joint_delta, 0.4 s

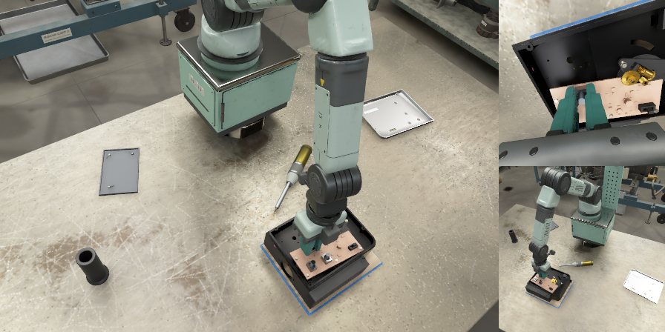R joints 8 50 -4 105 5 19 -8, 484 -129 82, 9 -4 -100, 12 99 -3, 15. Camera 662 -489 829, -46 40 -80, 57 82 8

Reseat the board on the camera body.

R485492488517498474508485
